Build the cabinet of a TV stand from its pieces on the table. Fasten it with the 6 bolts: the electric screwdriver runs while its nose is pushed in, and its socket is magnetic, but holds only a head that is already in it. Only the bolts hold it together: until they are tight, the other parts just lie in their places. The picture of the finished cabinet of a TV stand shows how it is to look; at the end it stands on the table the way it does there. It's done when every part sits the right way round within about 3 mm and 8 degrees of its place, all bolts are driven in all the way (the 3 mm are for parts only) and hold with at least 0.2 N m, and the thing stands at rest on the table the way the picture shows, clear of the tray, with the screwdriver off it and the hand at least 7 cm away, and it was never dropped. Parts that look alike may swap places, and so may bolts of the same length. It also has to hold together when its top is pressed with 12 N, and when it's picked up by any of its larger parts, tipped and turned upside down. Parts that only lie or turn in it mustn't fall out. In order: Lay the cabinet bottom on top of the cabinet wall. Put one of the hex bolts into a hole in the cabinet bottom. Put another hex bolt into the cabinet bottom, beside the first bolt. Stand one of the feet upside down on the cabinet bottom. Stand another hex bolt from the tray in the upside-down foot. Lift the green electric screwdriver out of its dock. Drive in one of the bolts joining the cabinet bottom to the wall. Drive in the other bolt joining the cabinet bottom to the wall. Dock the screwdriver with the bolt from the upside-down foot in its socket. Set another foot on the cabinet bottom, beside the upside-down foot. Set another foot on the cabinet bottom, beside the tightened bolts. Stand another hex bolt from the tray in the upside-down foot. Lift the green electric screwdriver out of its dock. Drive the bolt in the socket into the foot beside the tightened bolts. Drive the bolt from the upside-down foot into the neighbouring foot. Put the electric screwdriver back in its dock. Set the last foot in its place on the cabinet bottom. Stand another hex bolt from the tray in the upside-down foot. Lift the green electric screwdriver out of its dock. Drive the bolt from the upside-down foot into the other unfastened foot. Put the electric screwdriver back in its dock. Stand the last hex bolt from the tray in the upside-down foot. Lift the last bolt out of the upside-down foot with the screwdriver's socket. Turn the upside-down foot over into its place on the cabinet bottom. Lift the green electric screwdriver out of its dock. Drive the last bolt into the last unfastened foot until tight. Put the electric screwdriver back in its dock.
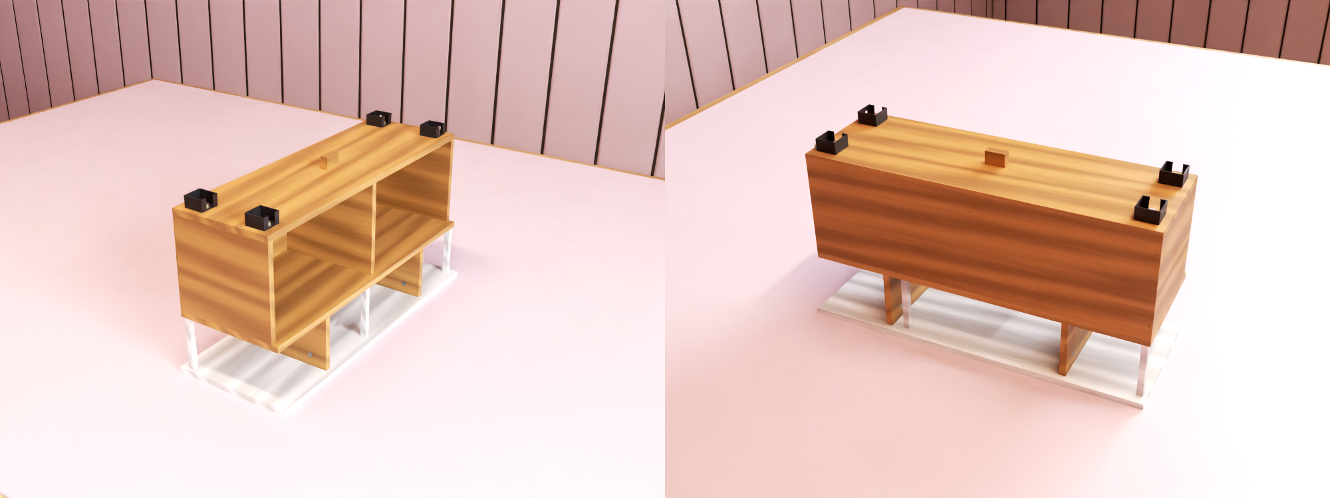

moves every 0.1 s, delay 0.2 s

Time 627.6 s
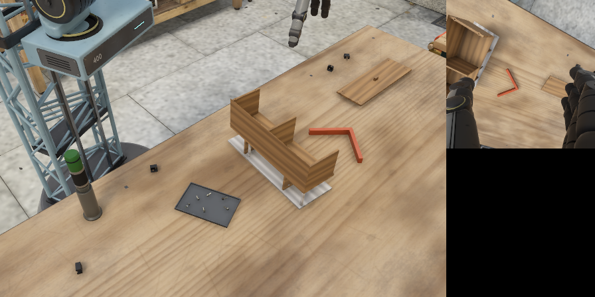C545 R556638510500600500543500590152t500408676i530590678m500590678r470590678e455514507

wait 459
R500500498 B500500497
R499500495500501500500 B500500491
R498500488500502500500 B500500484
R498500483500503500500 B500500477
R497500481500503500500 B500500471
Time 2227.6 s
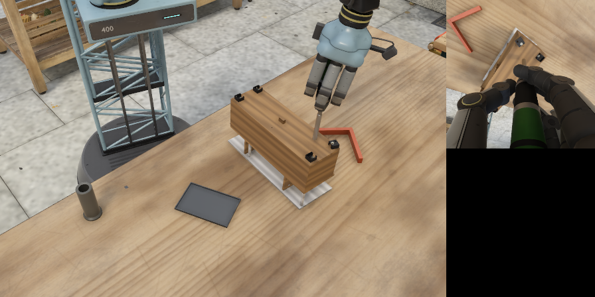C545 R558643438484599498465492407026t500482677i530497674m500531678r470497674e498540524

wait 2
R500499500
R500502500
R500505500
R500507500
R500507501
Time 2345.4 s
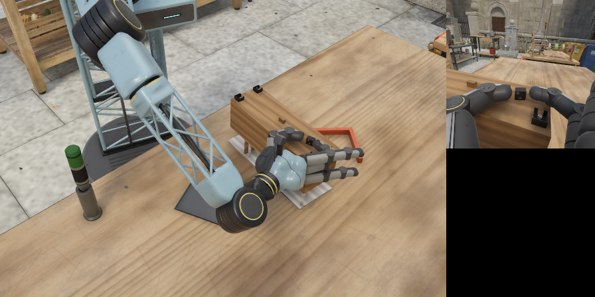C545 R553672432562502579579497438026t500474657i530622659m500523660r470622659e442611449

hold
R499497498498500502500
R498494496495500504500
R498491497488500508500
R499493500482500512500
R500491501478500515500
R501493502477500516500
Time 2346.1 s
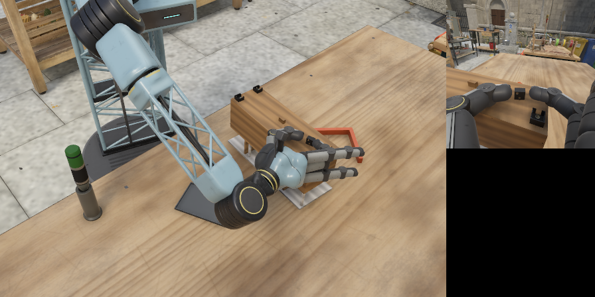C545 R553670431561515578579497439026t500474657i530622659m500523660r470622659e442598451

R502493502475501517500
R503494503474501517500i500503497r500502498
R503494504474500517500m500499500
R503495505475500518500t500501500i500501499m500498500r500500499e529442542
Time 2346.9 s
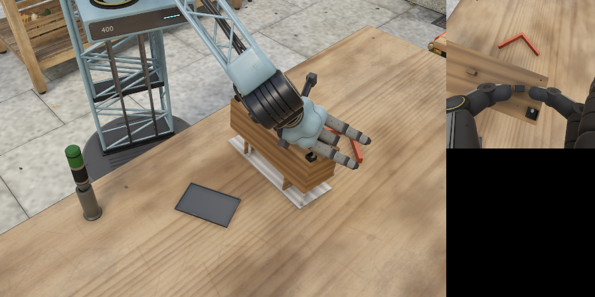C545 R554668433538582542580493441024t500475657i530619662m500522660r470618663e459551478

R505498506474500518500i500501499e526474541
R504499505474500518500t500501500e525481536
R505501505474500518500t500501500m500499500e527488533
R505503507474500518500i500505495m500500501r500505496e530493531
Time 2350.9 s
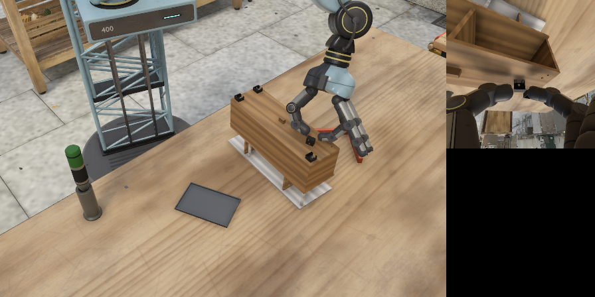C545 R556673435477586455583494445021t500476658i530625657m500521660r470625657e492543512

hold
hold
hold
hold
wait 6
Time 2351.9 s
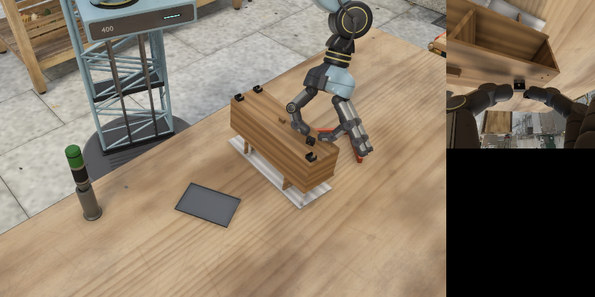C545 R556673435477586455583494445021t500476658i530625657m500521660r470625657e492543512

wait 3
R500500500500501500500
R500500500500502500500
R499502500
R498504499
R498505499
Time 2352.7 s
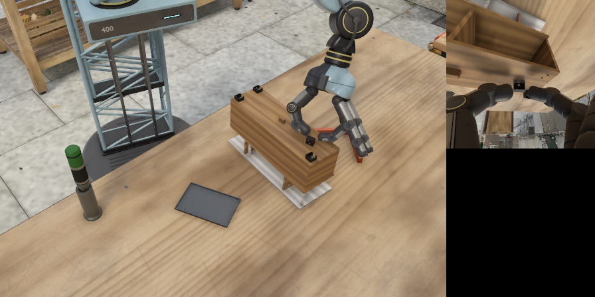C545 R556673435476586456582494443021t500476658i530625657m500521660r470625657e492543512

R499505499
hold
R500502500
R500501500t500501500m500499500
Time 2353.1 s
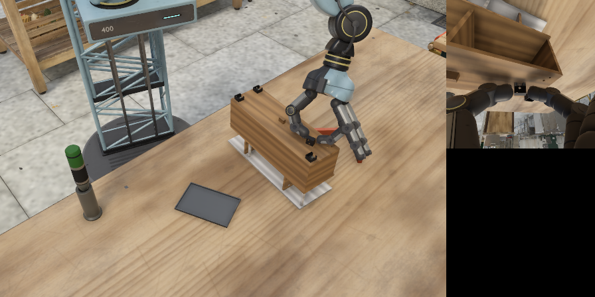C545 R555675435476586456582494444021t500476658i530625657m500521660r470625657e493544512

Rt500504500m500496500
Rt500501500i500499501m500498500r500498502
Rt500501500i500497503r500496503
Rt500501500i500496503m500499500r500496504
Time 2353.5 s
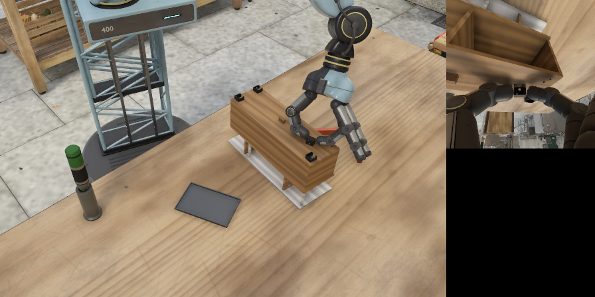C545 R555675435476586456582494444017t500478658i530625657m500519660r470625657e493544512

R500499500i500496503r500496503
R500498500r500495504
R500495500i500495504m500498499r500496503
R500493500r500496503
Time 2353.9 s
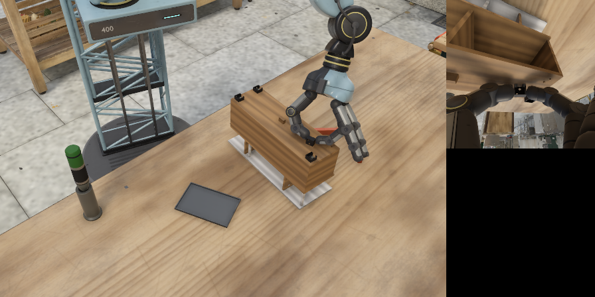C545 R555675435476586456582494444017t500478658i530620661m500519660r470620661e493544512

R500494500t500501499
hold
Rm500499500
hold
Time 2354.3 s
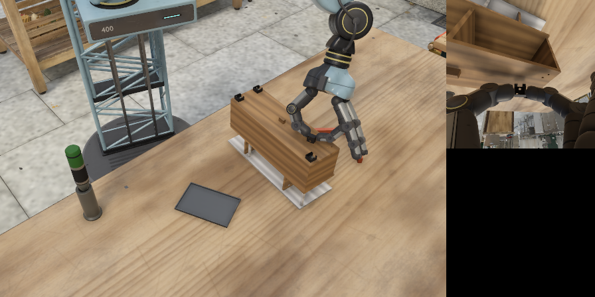C545 R555673435476586456582494444016t500479658i530616664m500518660r470616664e492543512

Rt500501500
hold
hold
Rm500498499
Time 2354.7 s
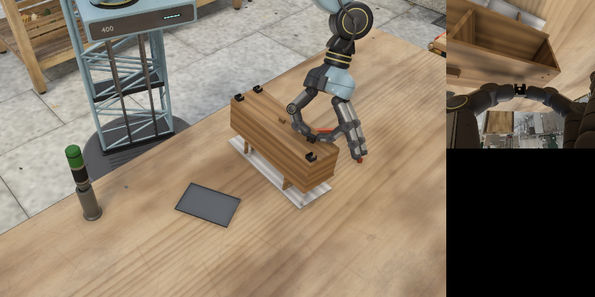C545 R555673435476586456582494444016t500479658i530616664m500518660r470616664e492543512

hold
hold
hold
hold
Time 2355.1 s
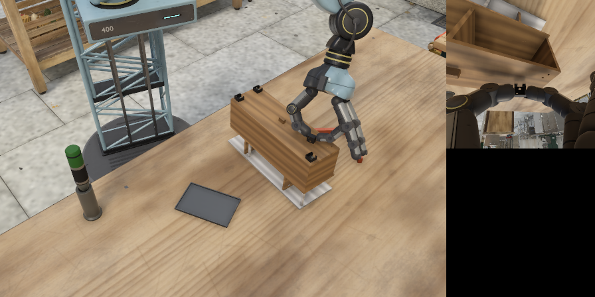C545 R555673435476586456582494444016t500479658i530616664m500518660r470616664e492543512

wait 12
R500498500501500499500
R500493499502501498500
R501489498504501496500
R502490498508502492500
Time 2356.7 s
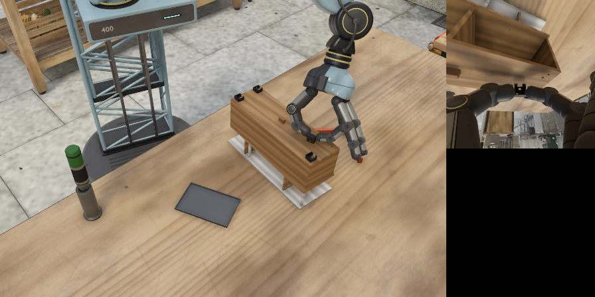C545 R555673435477587457582494443016t500479658i530616664m500518660r470616664e491543512

R503493497511503488500
R503496496514503486500
R503497496515503486500
R503498496515504485500
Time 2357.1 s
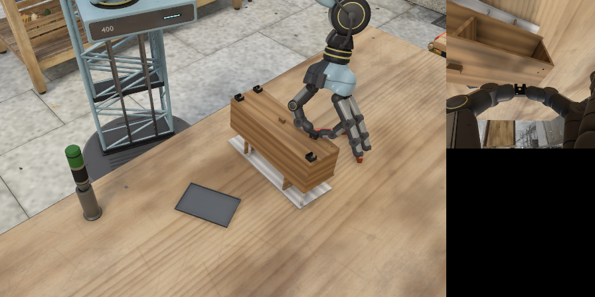C545 R557669434486593467579491440016t500479658i530616664m500518660r470616664e482540505

R503498496515504485500
R503499496515504485500
R503500496515503485500
R504500497515503485500e464512465
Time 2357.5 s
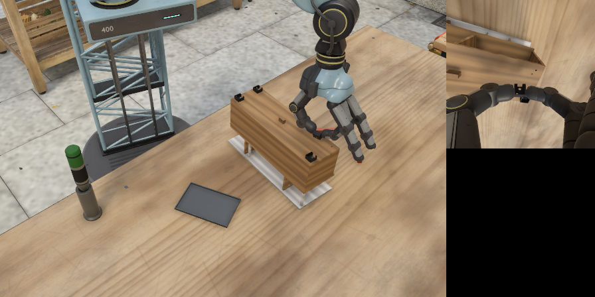C545 R559668433504599487574488434016t500479658i530616664m500518660r470616664e470541494

R503499497515504484500
R503501496515504484500
R502502496515504485500
R503502497515503485500
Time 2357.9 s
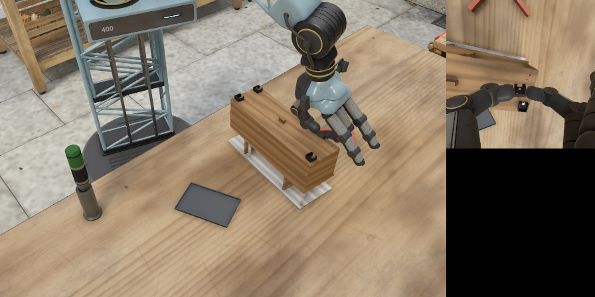C545 R560668433524597505568487428016t500479658i530616664m500518660r470616664e457546481

R503502497515503484500
R503502496515504484500
R503503496515504485500
R503503497515504485500
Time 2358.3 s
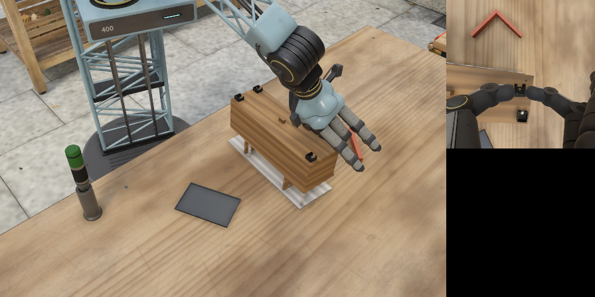C545 R562669432544587522562488423016t500479658i530616664m500518660r470616664e443556469

R503504497515504485500
R503504497514504485500
R503505498514503486500
R503506498512503487500
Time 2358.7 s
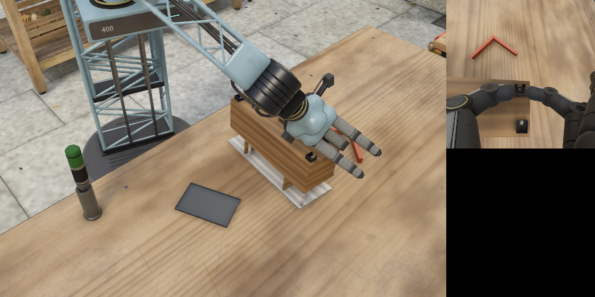C545 R564670431561571535556492418016t500479658i530616664m500518660r470616664e431571458

R503507498509502490500
R502508499505501494500
R501508501503501497500
R500505501
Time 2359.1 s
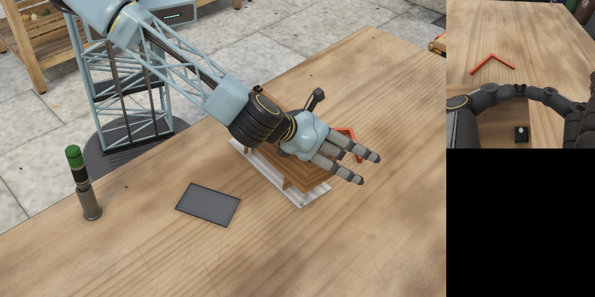C545 R566672430572556542553496415016t500479658i530616664m500518660r470616664e425584452

hold
hold
R500500500
hold
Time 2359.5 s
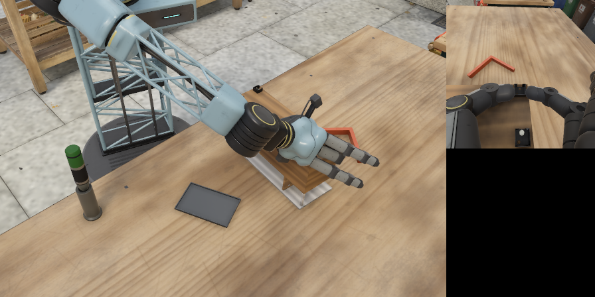C545 R566674430573554542552496415016t500479658i530616664m500518660r470616664e424586452

hold
hold
hold
hold
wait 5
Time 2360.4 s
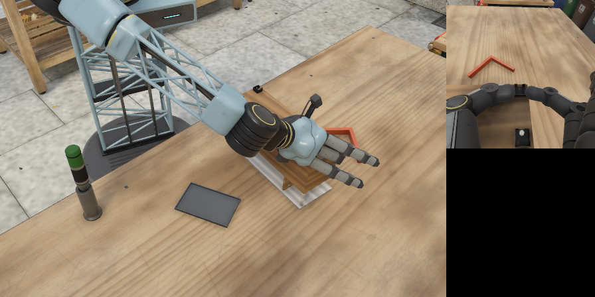C545 R566674430573554542552496415016t500479658i530616664m500518660r470616664e424586452

hold
hold
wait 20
R500501500500499500500
R500502499501498500500
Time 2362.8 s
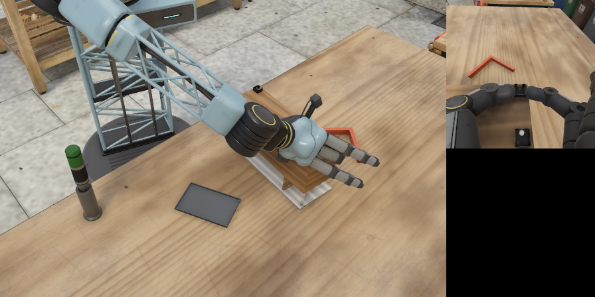C545 R566674430573554542552496415016t500479658i530616664m500518660r470616664e424586452

R501502499
R501502500501498499500
R500501500501499499500
R500502499
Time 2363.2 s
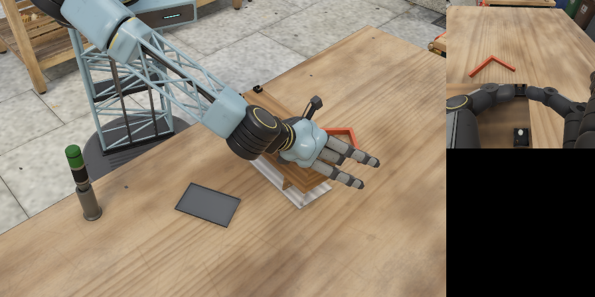C545 R566674430572553544553497416016t500479658i530616664m500518660r470616664e425588451

R500501500
R500501501
R500501500
hold
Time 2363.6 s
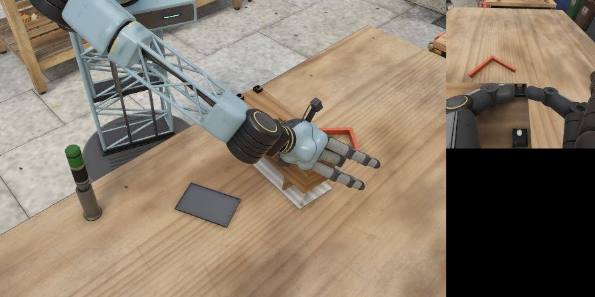C545 R566675430572552545554497416016t500479658i530616664m500518660r470616664e425589451

R500501500
Rm500499500
hold
hold
